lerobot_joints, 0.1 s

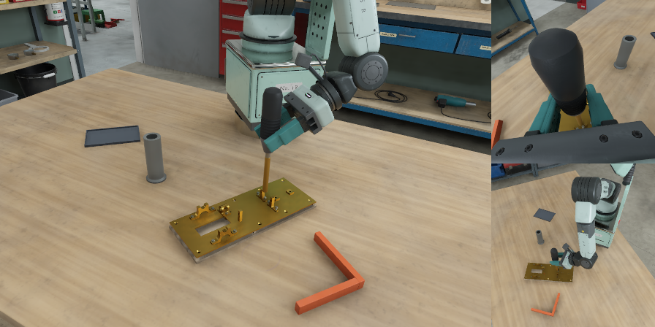R joints -81 49 17 118 -84 71 -16, 155 385 178, 85 2 -53, 3 -100 2, 41. Camera 400 960 506, -28 -80 -53, -95 31 4
{"j1.pos": -81.1, "j2.pos": 48.9, "j3.pos": 16.6, "j4.pos": 118.1, "j5.pos": -83.9, "j6.pos": 71.1, "j7.pos": -16.1, "grip.pos": 44}

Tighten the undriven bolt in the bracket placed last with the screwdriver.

{"j1.pos": -81.3, "j2.pos": 48.6, "j3.pos": 16.7, "j4.pos": 118.6, "j5.pos": -83.8, "j6.pos": 71.3, "j7.pos": -15.7, "grip.pos": 1}
